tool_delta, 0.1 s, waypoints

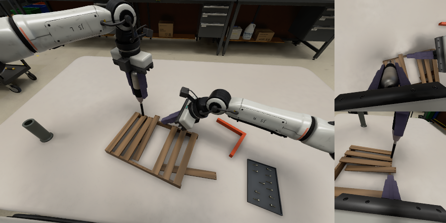R -10 466 365, -63 72 29, 41 -1 91, 0. L -108 348 413, 2 100 3, 87 -1 -50, 36. Base. Head 6 48. Camera 508, 0 74 67, 100 0 0

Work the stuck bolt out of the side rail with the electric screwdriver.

R486498510500497500500 L500505496504500500465 B500500500
